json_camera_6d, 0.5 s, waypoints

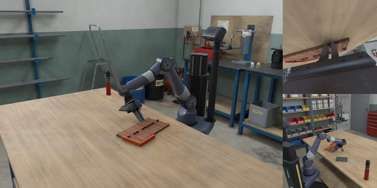R 0 163 1621, 53 83 -17, 61 -24 75, 11. Base. Camera 660, 0 -95 -30
{"arm": {"position": [0.000, 0.163, 1.621], "rotation": [-0.588, 0.500, 0.636, 0.614, -0.237, 0.753], "gripper": 0.011}, "base": [0.000, 0.000, 0.000]}

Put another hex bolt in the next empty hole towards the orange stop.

{"arm": {"position": [-0.002, 0.154, 1.619], "rotation": [-0.583, 0.503, 0.637, 0.614, -0.240, 0.752], "gripper": 0.011}, "base": [0.000, 0.000, 0.000]}
